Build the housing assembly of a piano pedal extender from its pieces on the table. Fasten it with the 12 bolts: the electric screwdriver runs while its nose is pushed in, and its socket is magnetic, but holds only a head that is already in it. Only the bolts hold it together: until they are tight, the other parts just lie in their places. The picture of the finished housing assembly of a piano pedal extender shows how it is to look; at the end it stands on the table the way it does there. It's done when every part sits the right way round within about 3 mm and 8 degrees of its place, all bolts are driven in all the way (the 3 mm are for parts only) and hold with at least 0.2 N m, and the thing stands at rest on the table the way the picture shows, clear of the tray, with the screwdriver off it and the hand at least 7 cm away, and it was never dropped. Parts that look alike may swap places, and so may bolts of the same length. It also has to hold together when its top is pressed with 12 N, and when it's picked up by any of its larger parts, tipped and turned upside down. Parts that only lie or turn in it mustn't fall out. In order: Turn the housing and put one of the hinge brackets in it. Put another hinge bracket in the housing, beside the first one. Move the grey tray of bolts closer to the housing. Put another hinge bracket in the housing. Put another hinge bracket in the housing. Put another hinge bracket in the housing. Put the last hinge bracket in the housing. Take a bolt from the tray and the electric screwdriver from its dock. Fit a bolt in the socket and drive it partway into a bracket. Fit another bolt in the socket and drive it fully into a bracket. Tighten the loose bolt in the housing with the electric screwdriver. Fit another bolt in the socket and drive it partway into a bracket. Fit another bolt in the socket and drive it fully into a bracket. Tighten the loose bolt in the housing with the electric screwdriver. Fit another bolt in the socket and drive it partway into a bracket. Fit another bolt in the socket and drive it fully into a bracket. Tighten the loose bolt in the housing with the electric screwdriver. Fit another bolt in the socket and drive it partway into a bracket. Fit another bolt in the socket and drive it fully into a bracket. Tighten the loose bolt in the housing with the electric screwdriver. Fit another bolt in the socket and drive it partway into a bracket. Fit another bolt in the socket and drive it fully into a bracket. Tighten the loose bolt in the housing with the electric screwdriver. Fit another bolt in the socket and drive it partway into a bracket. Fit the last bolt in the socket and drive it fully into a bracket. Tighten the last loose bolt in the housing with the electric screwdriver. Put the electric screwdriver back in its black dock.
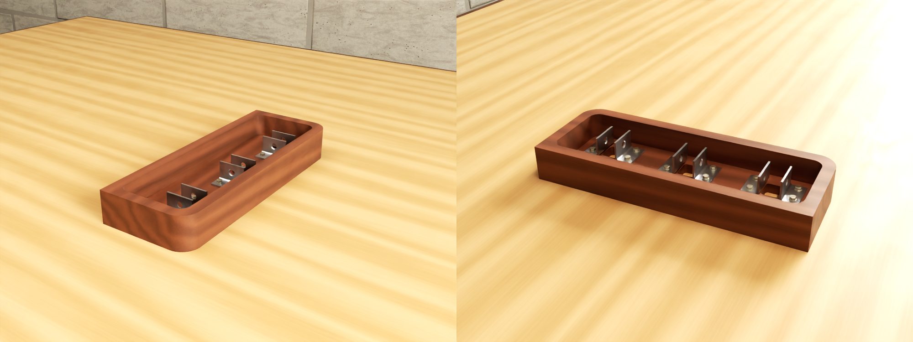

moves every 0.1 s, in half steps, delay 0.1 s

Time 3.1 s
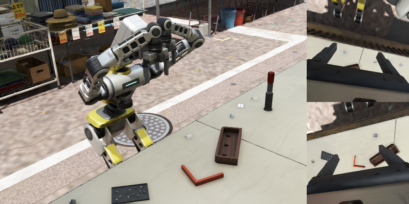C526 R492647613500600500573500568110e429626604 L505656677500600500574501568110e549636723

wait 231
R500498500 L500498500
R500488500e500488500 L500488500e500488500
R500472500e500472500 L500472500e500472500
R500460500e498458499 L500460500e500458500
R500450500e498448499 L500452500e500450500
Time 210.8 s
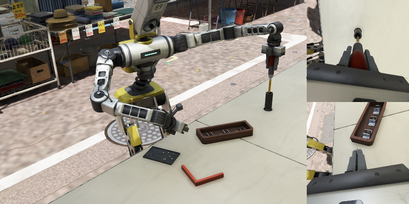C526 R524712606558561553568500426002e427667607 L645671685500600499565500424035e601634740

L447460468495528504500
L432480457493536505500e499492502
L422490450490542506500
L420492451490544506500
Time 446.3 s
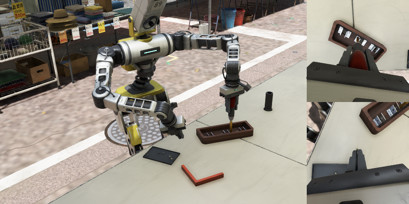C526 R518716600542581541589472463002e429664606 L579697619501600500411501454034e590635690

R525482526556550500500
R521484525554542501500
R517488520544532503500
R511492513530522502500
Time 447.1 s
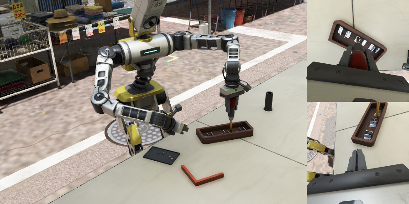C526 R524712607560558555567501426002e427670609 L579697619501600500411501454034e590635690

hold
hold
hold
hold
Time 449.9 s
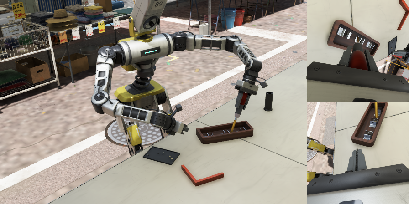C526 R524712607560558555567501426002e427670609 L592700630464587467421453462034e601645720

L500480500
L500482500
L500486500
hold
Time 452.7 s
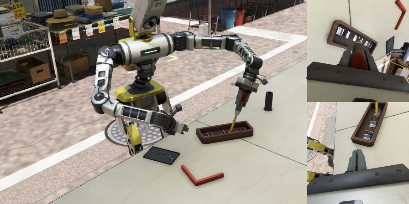C526 R524712607560558555567501426002e427670609 L592697630464587466421452462034e601644720

L483490493515490490500
L481488490521486486500
L477488488524482485500e493472458
Re497494494 L474490489524480483500
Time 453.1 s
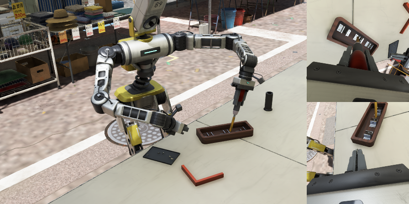C526 R524712607560558555567501426002e427670609 L588695629473593475422464449034e600641716

L474490489523482483500e487474452
L475492487521482482500
L476490485519480481500
L476500490518482482500
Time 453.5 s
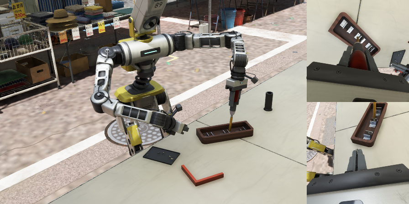C526 R524712607560558555567501426002e427669608 L582693626489599489427485434034e597635705

L481502490516484486500
L486504493512488490500
L491504495505494494500
hold
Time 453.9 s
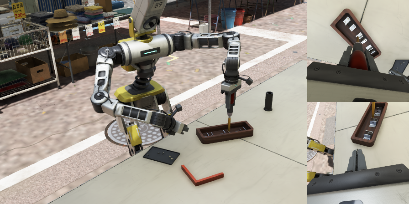C526 R524712607560558555567501426002e427669608 L578694624500600499434500425034e593633695

L500500500
L500500500500500500500
hold
hold
hold
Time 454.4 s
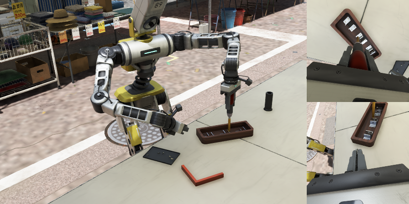C526 R524712607560558555567501426002e427669608 L578695624500600499434500425034e593633695

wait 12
L500500500
L501502498
L503506499
L502506501
L499504502
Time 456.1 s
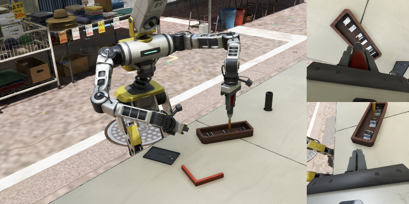C526 R524712607560558555567501426002e427669608 L579696624500600500434500425034e593633694

L500502500
hold
hold
hold
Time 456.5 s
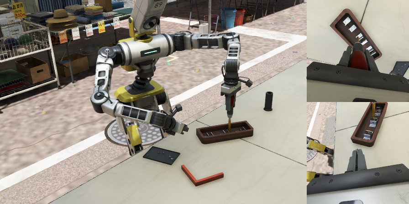C526 R524712607560558555567501426002e427669608 L579696624500600500434500425034e593634694

hold
hold
hold
hold
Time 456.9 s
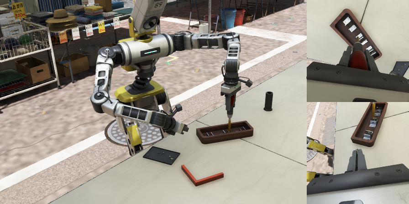C526 R524712607560558555567501426002e427669608 L579696624500600500434500425034e593634694

hold
hold
hold
hold
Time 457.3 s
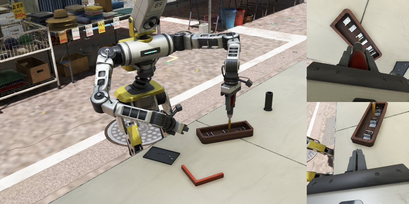C526 R524712607560558555567501426002e427669608 L579696624500600500434500425034e593634694

hold
hold
hold
hold
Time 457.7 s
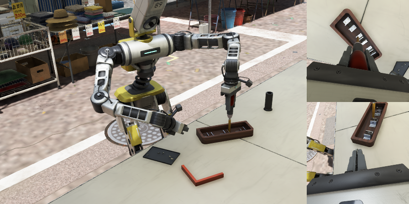C526 R524712607560558555567501426002e427669608 L579696624500600500434500425034e593634694

L500502500
L498504499
L498510499
L498514499
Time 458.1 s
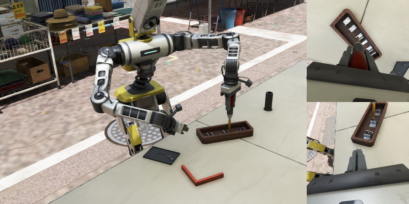C526 R524712607560558555567501426002e427669608 L578696624501600500434500425034e593634694

L500512500
L500512500
hold
hold
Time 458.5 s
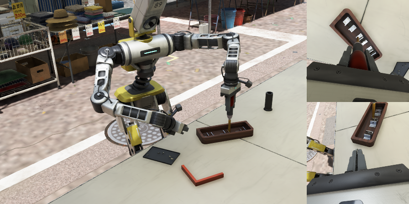C526 R524712607560558555567501426002e427669608 L578697624501600500434500425034e592634694

hold
hold
hold
hold
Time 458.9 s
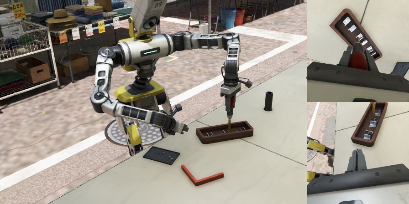C526 R524712607560558555567501426002e427669608 L578697624501600500434500425034e592634694

hold
hold
hold
hold
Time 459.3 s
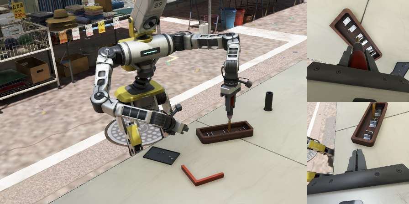C526 R524712607560558555567501426002e427669608 L578697624501600500434500425034e592634694

hold
hold
hold
hold
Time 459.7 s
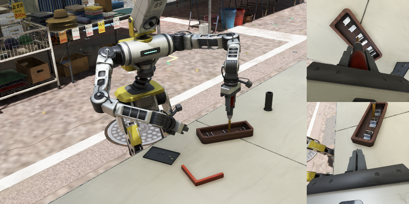C526 R524712607560558555567501426002e427669608 L578697624501600500434500425034e592634694

L500506500
L499504502
L503500504496500503500
L509496509494500508500
L518498518486500518500
